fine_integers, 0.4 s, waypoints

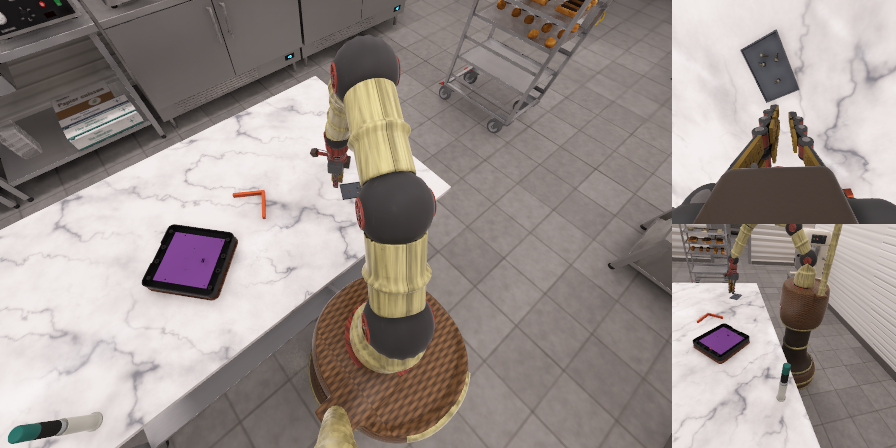R 573 -288 89, 10 -7 -99, -65 75 -12, 15. Base. Camera 30 147 1005, 38 -30 -88, -62 -78 0
57291,-28835,8863,-10723,28764,-1558,1483,0,0,0

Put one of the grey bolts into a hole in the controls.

56163,-31338,7857,-3639,30136,-1377,1500,12,-27,-3
